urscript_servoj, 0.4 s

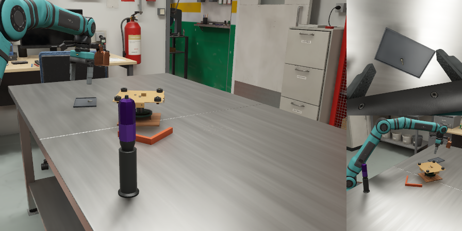R joints -50 29 70 4 87 31, 596 671 107, -13 -4 -99, -33 94 0, 110. Base. Camera 198 -794 398, 49 82 -29, 86 -51 2
servoj([-0.8780, 0.5124, 1.2165, 0.0704, 1.5249, 0.5332])
rq_move(0)
set_base([0.000, 0.000, 0.0000])

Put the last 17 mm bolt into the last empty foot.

servoj([-0.8742, 0.5389, 1.2147, 0.1069, 1.5641, 0.5251])
set_base([0.000, 0.000, -0.0001])
